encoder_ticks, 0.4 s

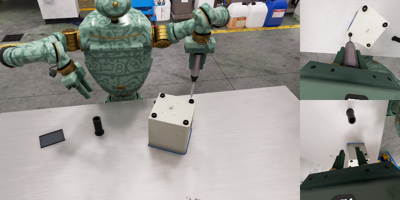R joints 113 45 -77 108 -98 98 -49, 488 -111 1050, 4 44 -90, -100 9 0, 34. L joints 157 57 -115 97 -112 137 -19, 456 343 1138, -1 0 -100, -9 -100 1, 33. Torso joints 223. Base. Camera 1255 90 1667, -75 6 -66, 8 100 0
3339,2557,1169,3272,931,3162,1494,34,3833,2697,735,3148,775,3611,1830,33,223,0,0,2048

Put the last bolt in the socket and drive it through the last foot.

3518,2574,986,3241,811,3421,1296,34,3834,2695,735,3146,775,3613,1829,23,223,0,0,2048
